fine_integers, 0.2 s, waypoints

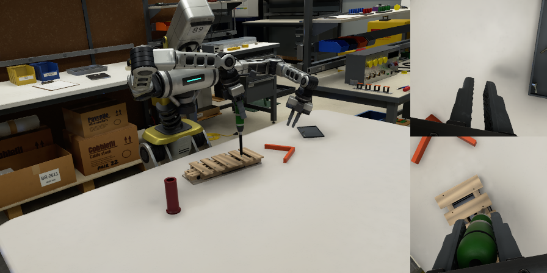R 404 -9 984, 11 24 -97, 91 -42 1, 31. L 323 384 826, -29 -23 -93, 74 56 -37, 14. Base. Camera 1396 -961 1398, -74 58 -34, 63 77 -7
40412,-934,98395,-25107,-16122,-3392,3105,32333,38390,82647,-12991,-26296,5054,1376,0,0,0

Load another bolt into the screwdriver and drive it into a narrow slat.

40381,-946,98496,-25097,-16118,-3400,2112,32461,40069,82481,-15153,-25803,3934,1376,12,-3,0
